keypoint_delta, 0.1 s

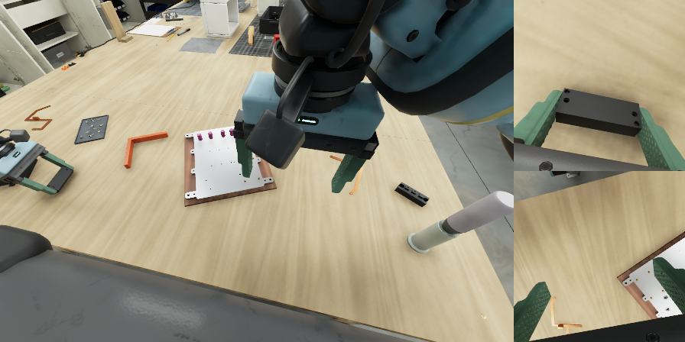R 46 206 155, 0 100 1, -98 0 21, 110. L -596 471 338, 43 90 0, 1 0 -100, 77. Base. Head 12 52. Camera 490, 0 79 61, 100 0 0

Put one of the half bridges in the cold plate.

L500496500500500508500500492 E499500
